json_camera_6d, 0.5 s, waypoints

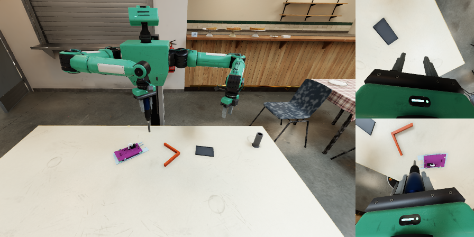R -168 -55 875, 1 84 54, -76 35 -54, 37. L 299 -27 984, -1 82 57, 76 -36 54, 50. Base. Camera 1510, 1 -83 -56
{"right": {"position": [-0.168, -0.055, 0.875], "rotation": [0.644, 0.409, -0.646, -0.765, 0.353, -0.539], "gripper": 0.037}, "left": {"position": [0.299, -0.027, 0.984], "rotation": [-0.653, -0.435, 0.620, 0.757, -0.362, 0.543], "gripper": 0.050}, "base": [0.000, 0.000, 0.000]}

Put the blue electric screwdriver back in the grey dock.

{"right": {"position": [-0.168, -0.056, 0.875], "rotation": [0.644, 0.408, -0.647, -0.765, 0.353, -0.539], "gripper": 0.000}, "left": {"position": [0.299, -0.027, 0.984], "rotation": [-0.653, -0.435, 0.620, 0.757, -0.362, 0.544], "gripper": 0.050}, "base": [0.000, 0.124, 0.003]}
